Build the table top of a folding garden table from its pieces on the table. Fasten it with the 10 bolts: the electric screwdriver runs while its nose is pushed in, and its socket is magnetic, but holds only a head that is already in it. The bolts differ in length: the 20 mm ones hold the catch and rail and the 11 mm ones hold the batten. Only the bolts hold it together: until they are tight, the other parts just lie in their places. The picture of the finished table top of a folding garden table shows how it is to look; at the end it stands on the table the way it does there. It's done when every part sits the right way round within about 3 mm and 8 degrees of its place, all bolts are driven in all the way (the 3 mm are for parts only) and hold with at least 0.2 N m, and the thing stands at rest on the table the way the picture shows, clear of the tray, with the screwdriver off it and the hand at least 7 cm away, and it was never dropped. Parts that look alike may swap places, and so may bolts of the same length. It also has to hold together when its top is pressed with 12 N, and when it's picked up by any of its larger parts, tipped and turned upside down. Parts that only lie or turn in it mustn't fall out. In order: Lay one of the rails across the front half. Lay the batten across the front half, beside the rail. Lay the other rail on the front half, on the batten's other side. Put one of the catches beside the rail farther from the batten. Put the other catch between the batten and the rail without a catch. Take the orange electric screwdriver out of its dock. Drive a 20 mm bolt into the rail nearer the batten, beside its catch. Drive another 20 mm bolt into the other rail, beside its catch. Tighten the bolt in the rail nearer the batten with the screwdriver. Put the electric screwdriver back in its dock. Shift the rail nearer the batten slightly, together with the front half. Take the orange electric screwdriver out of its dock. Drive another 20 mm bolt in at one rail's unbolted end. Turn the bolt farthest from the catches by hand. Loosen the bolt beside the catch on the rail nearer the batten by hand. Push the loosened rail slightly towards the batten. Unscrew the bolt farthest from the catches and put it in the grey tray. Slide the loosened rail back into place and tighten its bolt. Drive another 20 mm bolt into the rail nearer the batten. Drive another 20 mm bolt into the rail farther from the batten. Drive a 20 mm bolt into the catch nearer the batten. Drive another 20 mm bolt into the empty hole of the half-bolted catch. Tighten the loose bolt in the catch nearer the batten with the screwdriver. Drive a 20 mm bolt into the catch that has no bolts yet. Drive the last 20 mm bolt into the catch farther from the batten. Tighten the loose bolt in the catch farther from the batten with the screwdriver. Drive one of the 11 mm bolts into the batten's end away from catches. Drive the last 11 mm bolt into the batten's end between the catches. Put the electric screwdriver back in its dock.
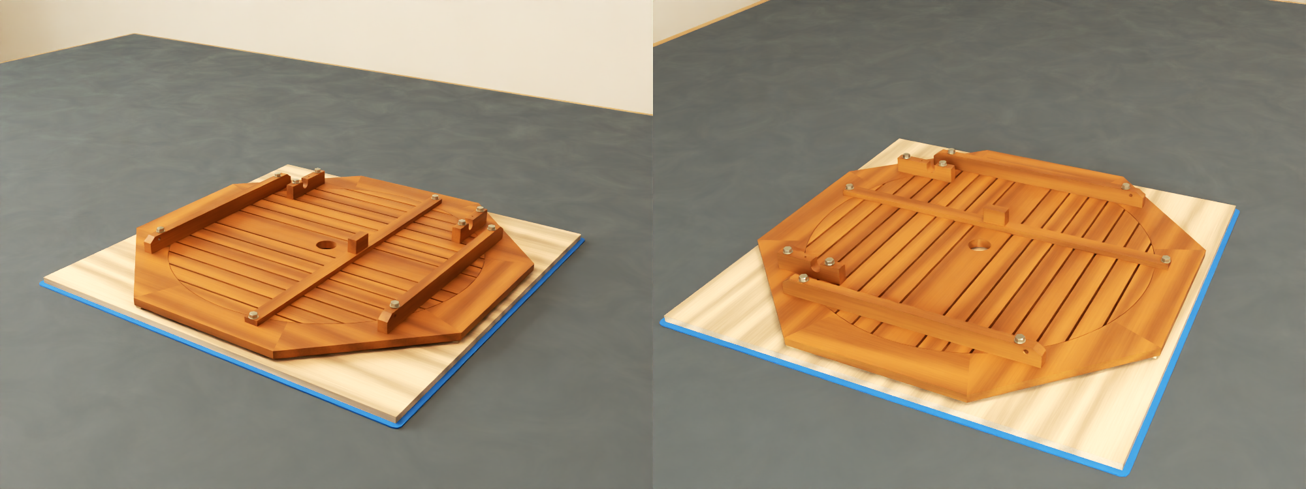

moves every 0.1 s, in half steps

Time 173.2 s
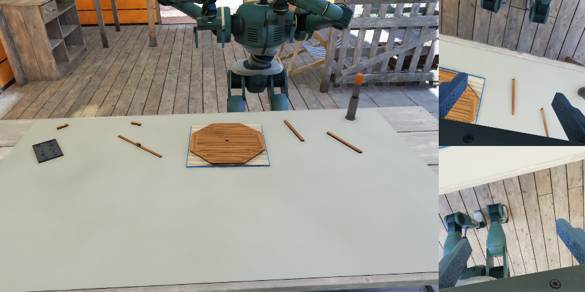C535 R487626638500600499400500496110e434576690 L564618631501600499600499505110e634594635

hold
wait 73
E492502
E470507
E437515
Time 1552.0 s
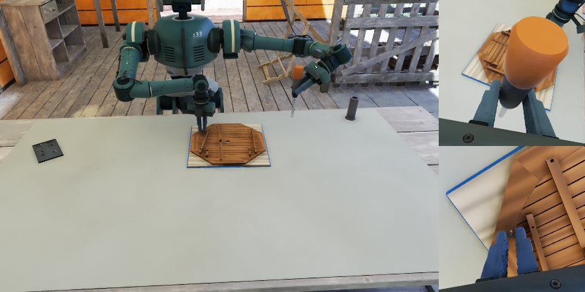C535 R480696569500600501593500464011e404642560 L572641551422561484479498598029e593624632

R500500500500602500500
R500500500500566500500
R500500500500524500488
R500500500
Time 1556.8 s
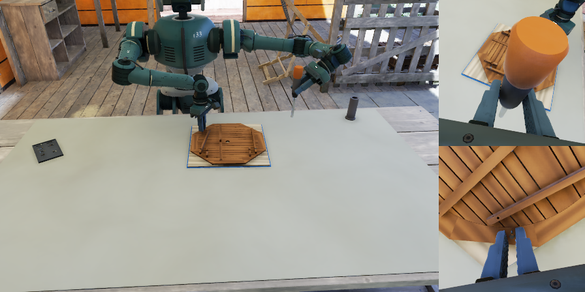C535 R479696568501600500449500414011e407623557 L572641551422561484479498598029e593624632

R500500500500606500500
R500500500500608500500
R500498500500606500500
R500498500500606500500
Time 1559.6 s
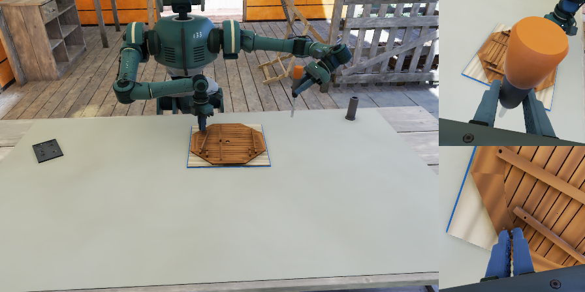C535 R480696569500600500564500424005e405644561 L572641551422561484479498598029e593625632

hold
R500500500500482500500
R500500500500442500500
R500500500500408500500
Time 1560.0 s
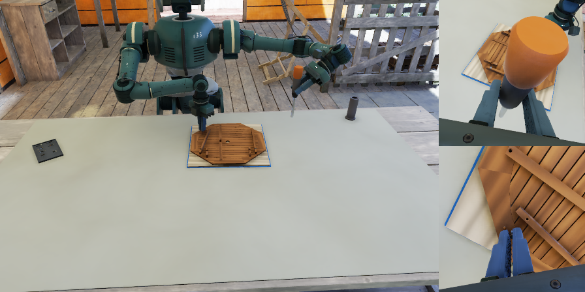C535 R480696569500600501578501438004e405643560 L572641551422561484479498598029e593625632

R500500500500396500500
R500500500500394500500
R500500500500392498500
R502500500500392498500
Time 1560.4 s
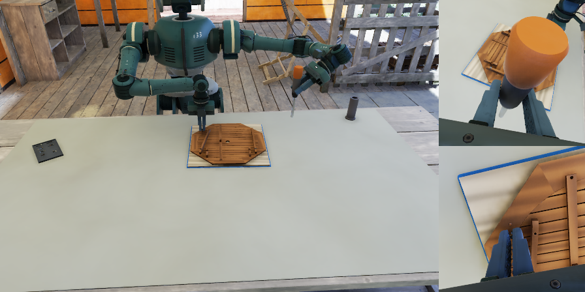C535 R480696569499600501599501512004e405638559 L572641551422561484479498598029e593625632

R502500500500394500500
R502500500500394500500
R502500500500394498500
R502500500500392498500
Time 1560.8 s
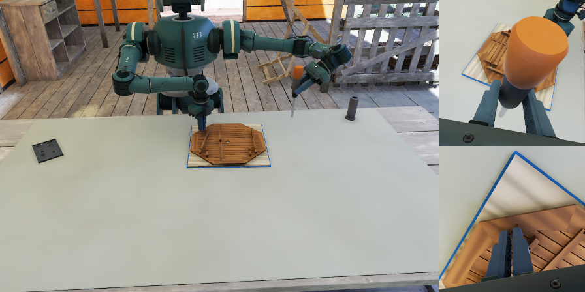C535 R479696570499600500560501580004e405634558 L571641551422561484479498598029e593625632

R502500500500392498500
R502500500500394498500
R502500500500394498500
R502500500500392500500
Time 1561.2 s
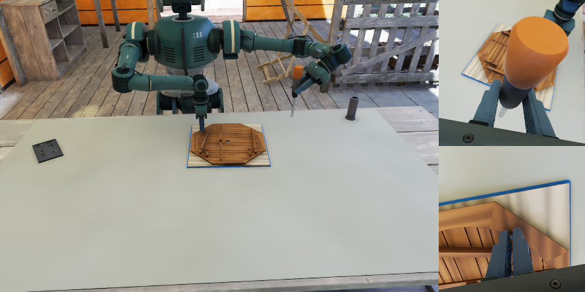C535 R478696569499600499484501599004e405630557 L572641551422561484479498598029e593625632

R502500500500392500500
R502500500500394498500
R502500500500394498500
R502500500500392500500
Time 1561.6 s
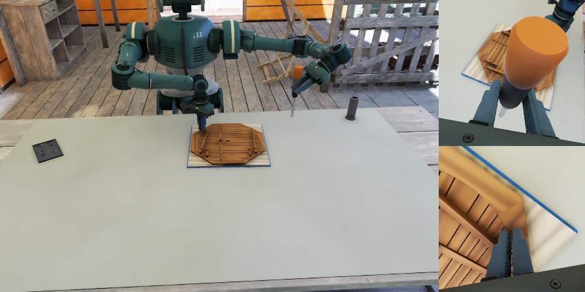C535 R478696569500600499418501557004e406627557 L572641551422561484479498598029e593625632

R502500500500392500500
R502500500500394500500
R502500500500394500500
R502500500500392500500
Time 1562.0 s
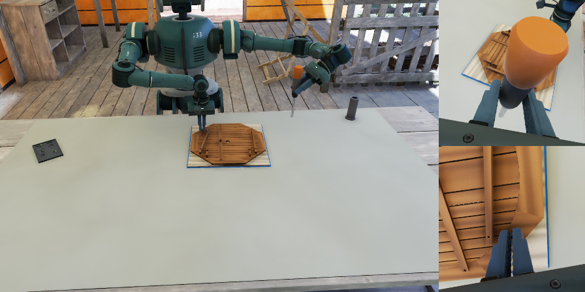C535 R478696568500600499402500480004e407625557 L572641551422561484479498598029e593625632

R502500500500392498500
R502500500500394498500
R500500500500394500500
R500500500500410500500
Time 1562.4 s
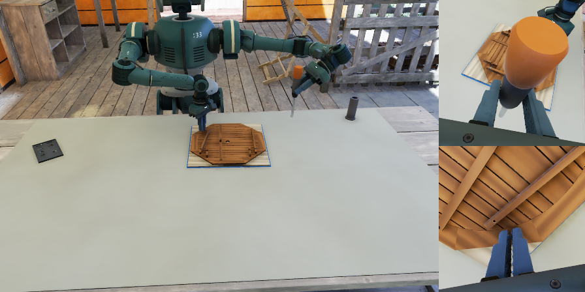C535 R479696568500600500447500415004e407623556 L572641551422561484479498598029e593625632

R500500500500452500500
R500500500500486500500
hold
hold
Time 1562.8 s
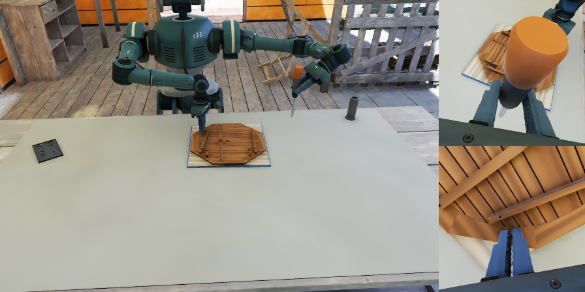C535 R479696568500600500466500406004e407622556 L572641551422561484479498598029e593625632

hold
hold
hold
R500500500500500500514
